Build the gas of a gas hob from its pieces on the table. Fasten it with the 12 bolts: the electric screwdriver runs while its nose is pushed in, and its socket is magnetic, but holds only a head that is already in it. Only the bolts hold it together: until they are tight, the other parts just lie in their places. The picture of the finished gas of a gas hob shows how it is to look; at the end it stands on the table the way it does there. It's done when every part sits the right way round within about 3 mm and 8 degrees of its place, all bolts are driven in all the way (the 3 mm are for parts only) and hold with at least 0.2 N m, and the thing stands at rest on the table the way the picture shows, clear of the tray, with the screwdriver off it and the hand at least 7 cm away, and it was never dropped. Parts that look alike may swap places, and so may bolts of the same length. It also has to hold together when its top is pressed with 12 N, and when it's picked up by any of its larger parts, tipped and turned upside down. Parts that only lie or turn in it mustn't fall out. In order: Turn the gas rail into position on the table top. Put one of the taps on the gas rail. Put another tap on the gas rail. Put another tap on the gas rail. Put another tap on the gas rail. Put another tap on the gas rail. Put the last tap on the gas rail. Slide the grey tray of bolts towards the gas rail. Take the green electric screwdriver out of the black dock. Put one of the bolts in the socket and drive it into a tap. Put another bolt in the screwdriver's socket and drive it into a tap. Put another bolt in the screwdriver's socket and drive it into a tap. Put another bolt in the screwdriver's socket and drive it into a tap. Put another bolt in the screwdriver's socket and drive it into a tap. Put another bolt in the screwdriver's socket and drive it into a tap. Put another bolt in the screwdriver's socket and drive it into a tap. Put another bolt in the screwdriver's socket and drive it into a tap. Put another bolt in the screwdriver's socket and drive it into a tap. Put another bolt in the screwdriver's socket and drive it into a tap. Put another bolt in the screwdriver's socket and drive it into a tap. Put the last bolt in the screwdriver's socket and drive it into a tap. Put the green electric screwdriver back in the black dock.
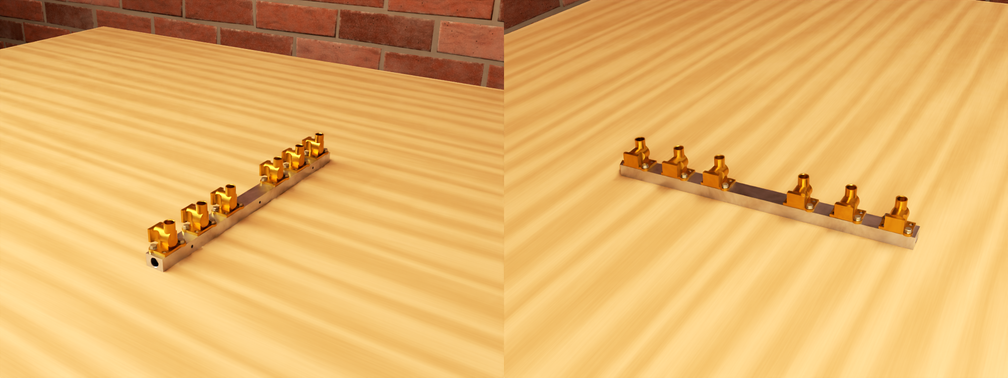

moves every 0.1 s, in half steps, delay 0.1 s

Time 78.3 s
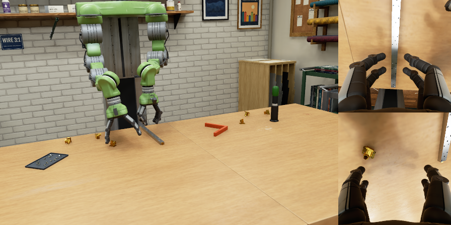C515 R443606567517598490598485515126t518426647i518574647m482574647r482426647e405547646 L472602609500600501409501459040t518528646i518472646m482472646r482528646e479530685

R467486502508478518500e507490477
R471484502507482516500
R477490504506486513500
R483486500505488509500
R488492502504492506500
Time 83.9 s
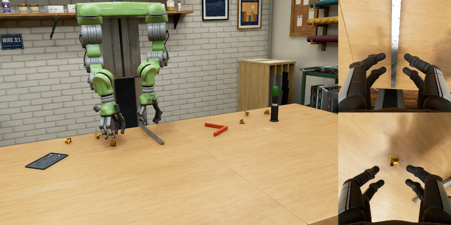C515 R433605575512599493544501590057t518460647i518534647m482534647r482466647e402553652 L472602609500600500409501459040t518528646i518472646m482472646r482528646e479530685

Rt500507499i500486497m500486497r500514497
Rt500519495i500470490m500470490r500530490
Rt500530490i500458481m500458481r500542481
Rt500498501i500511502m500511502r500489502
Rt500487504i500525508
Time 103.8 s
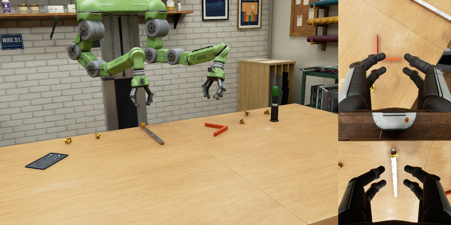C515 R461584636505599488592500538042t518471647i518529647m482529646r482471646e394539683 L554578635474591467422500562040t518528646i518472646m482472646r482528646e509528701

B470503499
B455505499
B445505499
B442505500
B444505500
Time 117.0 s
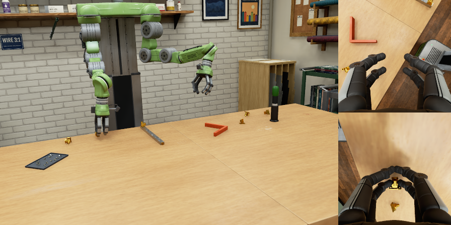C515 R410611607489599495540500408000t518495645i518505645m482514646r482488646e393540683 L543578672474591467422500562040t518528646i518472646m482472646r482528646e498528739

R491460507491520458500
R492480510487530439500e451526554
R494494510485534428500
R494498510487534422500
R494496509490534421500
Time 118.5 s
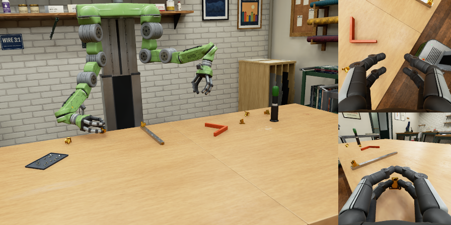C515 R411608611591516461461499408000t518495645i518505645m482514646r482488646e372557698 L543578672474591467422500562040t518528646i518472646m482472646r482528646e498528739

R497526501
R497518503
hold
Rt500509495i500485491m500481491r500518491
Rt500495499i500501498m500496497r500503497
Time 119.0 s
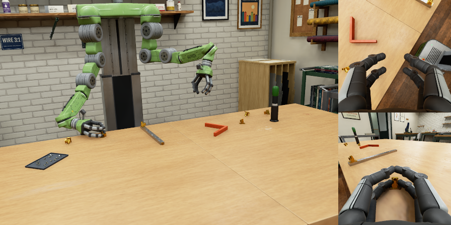C515 R410612611591515460460499408000t518495645i518505645m482514646r482488646e372558696 L543578672474591467422500562040t518528646i518472646m482472646r482528646e498528739

Rt500481501i500518501m500510500r500489500
Rt500479502i500522502m500513501r500485501
Rm500515501r500484501
Rm500508501r500491501
Rm500503500r500497500
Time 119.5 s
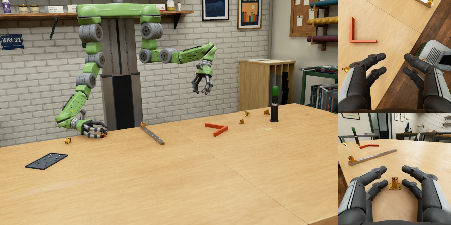C515 R410612611590516460460499408035t518474647i518525646m482527647r482473646e372558696 L543578672474591467422500562040t518528646i518472646m482472646r482528646e498528739

Ri500501500m500499500r500501500
Rm500499500
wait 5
R500488500
R500470500
R499450502498498506500
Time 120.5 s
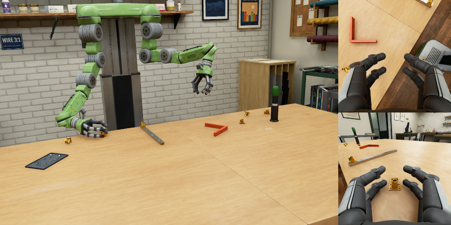C515 R410610611590516460460499408038t518473647i518527646m482527647r482473646e372557697 L543578672474591467422500562040t518528646i518472646m482472646r482528646e498528739

R499436502495494513500
R500446500486488531500t500499500i500501500m500501500r500499500
R500472496475480553500t500500499
R500492494470476566500t500498500i500502500m500502500r500498500
R503498493468474571500t500499500i500501500m500501500r500499500
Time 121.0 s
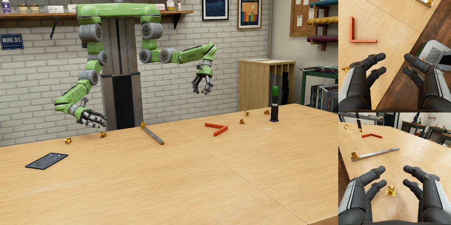C515 R410600610587537466473477406039t518472646i518528646m482528647r482472646e374554702 L543578672474591467422500562040t518528646i518472646m482472646r482528646e498528739

R504500495470470572500t500497500i500502500m500502500r500498500
R504502495472468571500t500499500i500501500m500501500r500499500
R502504494477464570500t500498500i500502500m500502500r500498500
R500504494481458570500
R501502492486454568500
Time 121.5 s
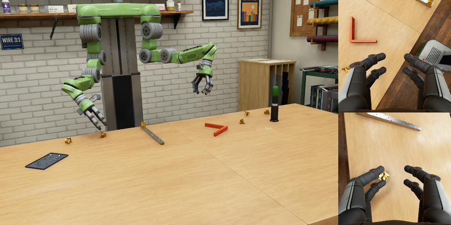C515 R410603609554580475531453417044t518469647i518530646m482530647r482470647e379550702 L543578672474591467422500562040t518528646i518472646m482472646r482528646e498528739

R503504493492452565500
R505502493497450563500
R506502496499448562500
R505500498502454556500
R505502498501462546500
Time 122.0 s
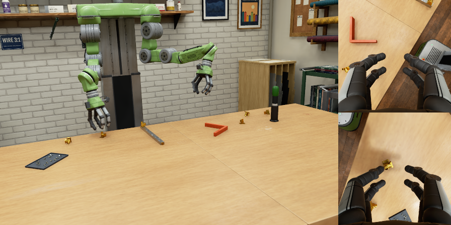C515 R410605607511598486582483445045t518469647i518530646m482530647r482469647e387546691 L543578672474591467422500562040t518528646i518472646m482472646r482528646e498528739

R503500497501470535500
R500502500501478524500
R499500502499488513500
R497500501500496506500
hold
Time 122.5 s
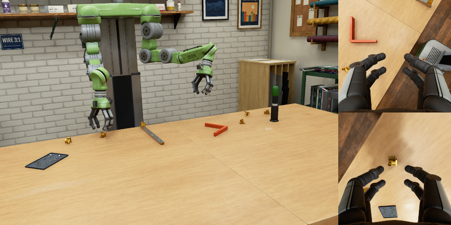C515 R410605606494599487592500460045t518469647i518530646m482530647r482470647e390545688 L543578672474591467422500562040t518528646i518472646m482472646r482528646e498528739

hold
hold
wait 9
R499502502t500502500i500498500m500498500r500502500
R495516502t500505499i500492499m500492499r500508499
R493530502499500497500t500501500i500499500m500499500r500501500
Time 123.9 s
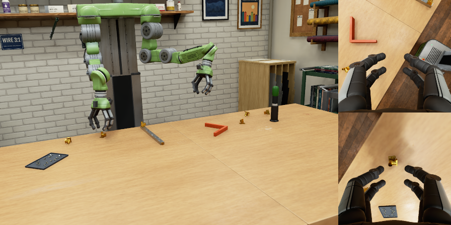C515 R410605606494599487592501460043t518470647i518530646m482530647r482470646e391545688 L543578672474591467422500562040t518528646i518472646m482472646r482528646e498528739

R495536502
R499536504
R497528501m500502500
R497520501i500501500
R497510501r500499500
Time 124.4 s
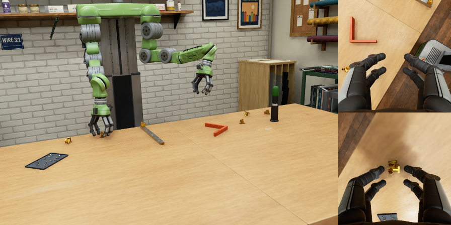C515 R409615606495599487592500460042t518471647i518529646m482529647r482471646e390548688 L543578672474591467422500562040t518528646i518472646m482472646r482528646e498528739

hold
hold
Rt500501500i500499500m500499500r500501500
Rt500507500i500494500m500493500r500507500
Rt500512500i500488500m500488500r500512500
Rt500511500i500488500m500488500r500512500
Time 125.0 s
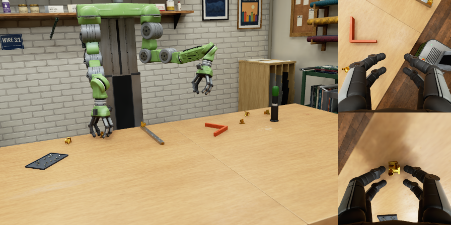C515 R409615606495599487592500460031t518477647i518524647m482524647r482476647e390548688 L543578672474591467422500562040t518528646i518472646m482472646r482528646e498528739

Rt500503499i500495499m500495499r500505499
Rt500508497i500488496m500488496r500512496
Rt500514494i500480492m500481492r500519492
Rt500517494i500478491m500479491r500520491
Rt500517493i500477490m500485493r500515493
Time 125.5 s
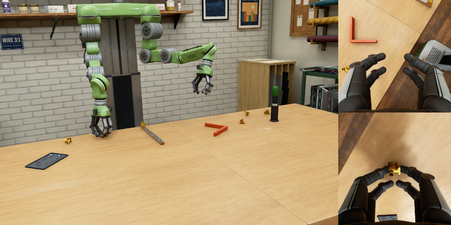C515 R409615606495599487592500460018t518483646i518517646m482507642r482493642e390548688 L543578672474591467422500562040t518528646i518472646m482472646r482528646e498528739

Ri500477490m500489495r500511495
Ri500476490
hold
hold
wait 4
R499486502
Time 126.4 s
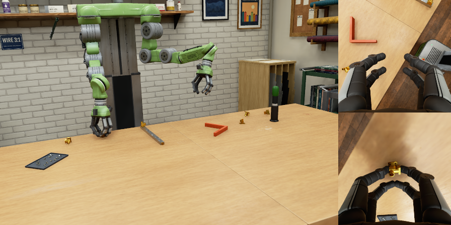C515 R409615606495599487592500460017t518484646i518517646m482506642r482494642e390548688 L543578672474591467422500562040t518528646i518472646m482472646r482528646e498528739

R499468502
R507450503500498500500
R517440507500494500500
R544450513500482500500
R576472519502470501500
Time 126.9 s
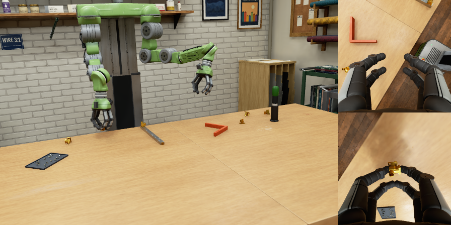C515 R412605607495599486593499463017t518484646i518517646m482506642r482494642e390545689 L543578672474591467422500562040t518528646i518472646m482472646r482528646e498528739

R596490524502462501500
R601494527500458500500
R602498529501458498500
R602500531501458498500t500516494
R601498529501458498500
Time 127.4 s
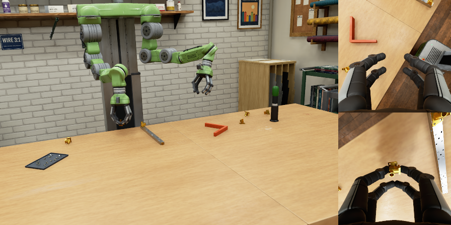C515 R438603613500599486600500498017t518484646i518517646m482506642r482494642e398544689 L543578672474591467422500562040t518528646i518472646m482472646r482528646e498528739

R599492526501458498500
R596494523501460498500
R591498520501462498500
R570510514501470498500
R546522509499478497500
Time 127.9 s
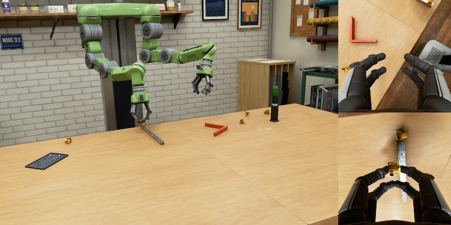C515 R464602619505599487594500533017t518484646i518517646m482506642r482494642e409541687 L543578672474591467422500562040t518528646i518472646m482472646r482528646e498528739

R521530506
R507528505498496499500
R499518504
R497506501
R496500500501500498500
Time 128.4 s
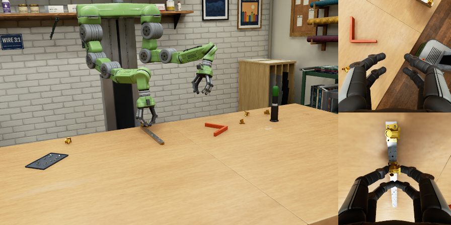C515 R468609620506599487592500540017t518484646i518517646m482506642r482494642e413542686 L543578672474591467422500562040t518528646i518472646m482472646r482528646e498528739

hold
hold
hold
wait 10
R496498505500502500500
R492500514500504496500
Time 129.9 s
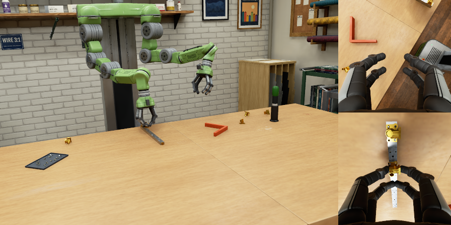C515 R468609620506599487592499540017t518484646i518517646m482506642r482494642e413542686 L543578672474591467422500562040t518528646i518472646m482472646r482528646e498528739

R489504522500506494500
R487508523501506492500
R491508518500504494500
R494510510
R497508503
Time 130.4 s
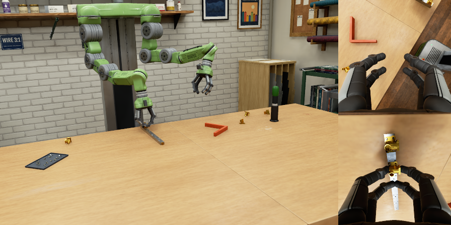C515 R466611625511599487593495536017t518484646i518517646m482506642r482494642e408545690 L543578672474591467422500562040t518528646i518472646m482472646r482528646e498528739

R496510500
R496506500
R495504502
hold
hold
hold
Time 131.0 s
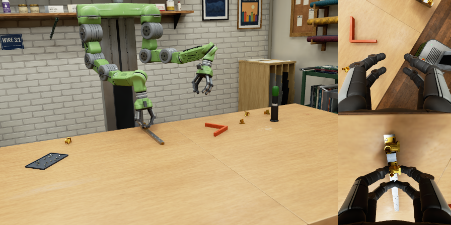C515 R466612625511599487593495536017t518484646i518517646m482506642r482494642e408546690 L543578672474591467422500562040t518528646i518472646m482472646r482528646e498528739

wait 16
R497502503
R497496503502500501500
R497492503
R497496501503498499500
R499502504
R499506502
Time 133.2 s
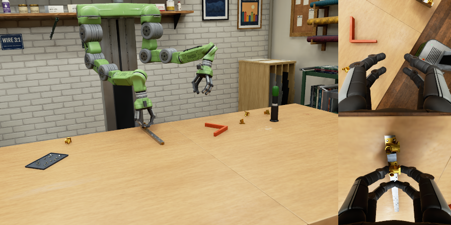C515 R466612625511599489593494537017t518484646i518517646m482506642r482494642e408545690 L543578672474591467422500562040t518528646i518472646m482472646r482528646e498528739

R499506502
R499504502t500517493i500476490m500488495r500512495
hold
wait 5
R497502501
R497504501
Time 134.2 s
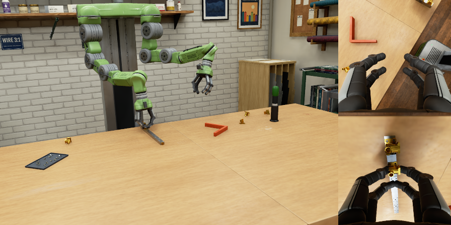C515 R466613625511599489593494537014t518485646i518515645m482504642r482496642e408546690 L543578672474591467422500562040t518528646i518472646m482472646r482528646e498528739

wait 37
Ri500478491
hold
hold
hold
hold
hold
hold
hold
hold
hold
hold
hold
hold
hold
hold
hold
hold
hold
hold
hold
Rt500509496i500487495m500494497r500506497
Rt500501500i500499500m500499500r500501500
Rt500499500i500501500m500501500r500499500
Rt500499500i500501500m500501500r500499500
R497504501t500498500i500501500m500502500r500498500
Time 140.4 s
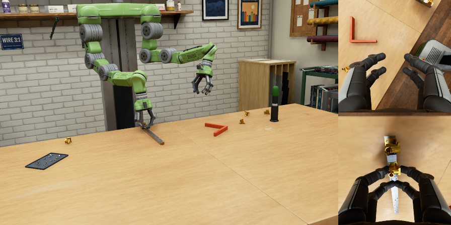C515 R466613625511599489593494537018t519483646i518517646m482506643r482494642e408546690 L543578672474591467422500562040t518528646i518472646m482472646r482528646e498528739

Rt500498500i500502500m500502500r500498500
Rt500491500i500508500m500513502r500488502
Rt500486500i500514500m500519503r500482503
R499498502i500510500m500518503r500482503
Rt500496500i500505500m500512502r500488502
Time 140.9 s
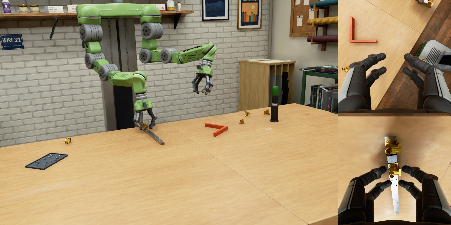C515 R466614625511599489593494537039t519472646i518527646m482520645r482481645e408546690 L543578672474591467422500562040t518528646i518472646m482472646r482528646e498528739

Rr500493501
hold
R497490501t500501500m500502500
R499476502
R499460502
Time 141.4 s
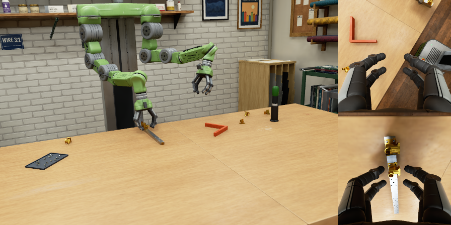C515 R466612625511599489593494537043t519470646i518530646m482528646r482472646e408546690 L543578672474591467422500562040t518528646i518472646m482472646r482528646e498528739

R497448501
R497440501
R497442501
R498452499
R498466499
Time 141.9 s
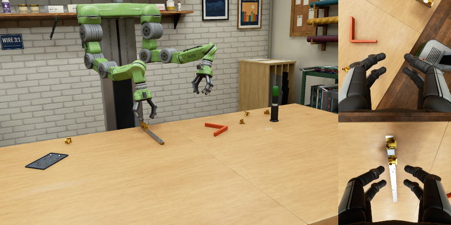C515 R466599626511599489593494537043t519471646i518530646m482529646r482472646e408542690 L543578672474591467422500562040t518528646i518472646m482472646r482528646e498528739

R498476499
hold
hold
hold
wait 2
B507495500
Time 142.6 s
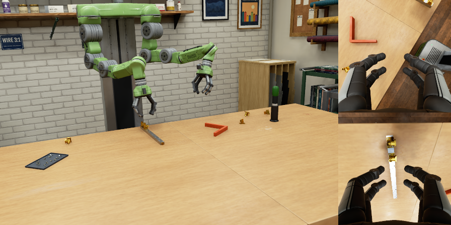C515 R466595625511599489593494537043t519471646i518530646m482529646r482472646e408540690 L543578672474591467422500562040t518528646i518472646m482472646r482528646e498528739

B518486500
B530477500
B535473499
B532476499
B522484499
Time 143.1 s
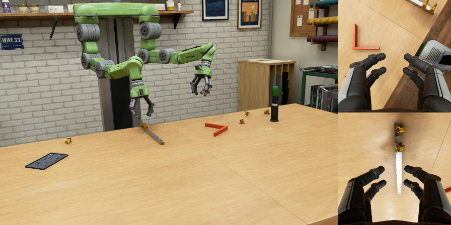C515 R461595610511599489593494537043t519471646i518530646m482529646r482472646e403540673 L538578657474591467422500563040t518528646i518472646m482472646r482528646e493528722

hold
hold
hold
hold
hold
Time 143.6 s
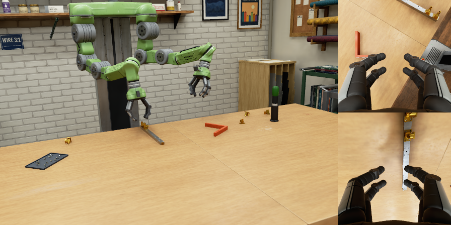C515 R461594608511599488593494537043t519471646i518530646m482529646r482472646e403540671 L538578655473590466422500563040t518528646i518472646m482472646r482528646e492528720

R496506488503500499500
hold
hold
hold
hold
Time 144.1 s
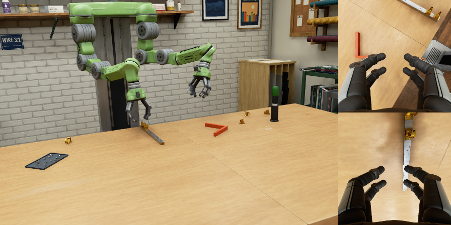C515 R460595605511599490593493537043t519471646i518530646m482529646r482472646e403540671 L537578652473591467422500563040t518528646i518472646m482472646r482528646e492528719

hold
hold
R485500494
R468500490r500499500
R443502486502502501500
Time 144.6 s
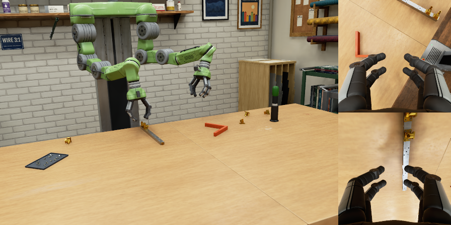C515 R459595605511599489593493537043t519471646i518530646m482529646r482472646e401540671 L538578652473591467422500563040t518528646i518472646m482472646r482528646e493528719

R422504485503504503500
R405504478503502503500
R398504471503502503500m500501500
R394504470505504504500
R393506471504504506500
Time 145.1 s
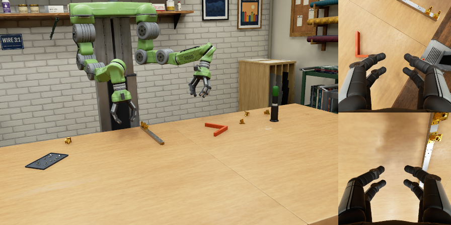C515 R437596599509599492594494535043t519471646i518530646m482529646r482471646e392542671 L537578653473591467422500563040t518528646i518472646m482472646r482528646e493528719

R394506474502504505500
R398506475502502505500t500499500i500501500r500499500
R402506477504502506500
R404504476504504506500
R402504471
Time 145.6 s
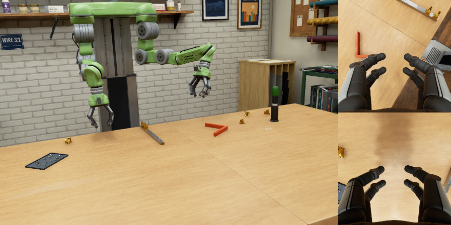C515 R413598593505600495595497532044t519470646i518530646m482530646r482470646e385542669 L537578653473591467422500563040t518528646i518472646m482472646r482528646e493528719

R398506469503502503500m500501500
R396506468502502505500
R398508469502504505500
R410506472502504505500
R425502477
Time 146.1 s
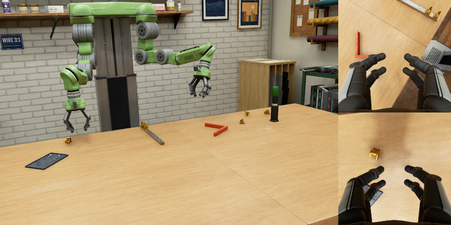C515 R386600585502600498595499530044t519470646i518530646m482530646r482470646e378541663 L537578653473591467422500563040t518528646i518472646m482472646r482528646e493528719

R445500487501502503500
R462502494501502503500
R477500498
hold
hold
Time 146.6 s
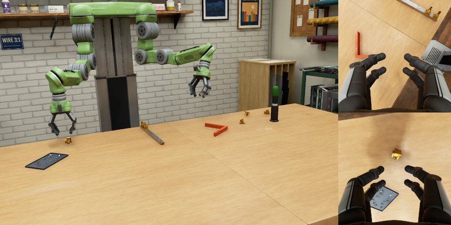C515 R373601581500600500596500528044t519470646i518530646m482531646r482470646e374540658 L537578653474591467422500563040t518528646i518472646m482472646r482528646e492528719

hold
R499498502
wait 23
R499498502500504500500
R499500502500516500500
R499500504500532500500
